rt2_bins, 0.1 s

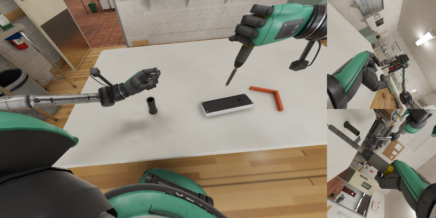R 563 -31 351, 62 78 -8, -79 61 -7, 0, tips 35 61 104, 20 35 71, 5 35 71, -9 30 66, -21 29 64. L 422 163 235, -9 -96 26, -100 9 0, 15, tips 17 -26 106, 17 -68 108, 6 -44 74, -10 -40 66, -21 -39 60. Base. Head 20 46. Camera 145 27 487, 52 24 -82, 34 -94 -6

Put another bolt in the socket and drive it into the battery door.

0 136 117 117 127 128 123 255 128 128 128 128 128 128 128 128 128 128 128 128 128 128 128 128 128 128 128 128 128 213 128 128 128 128 128 128 128 128 128 128 128 128 128 128 128 128 128 128 128 128
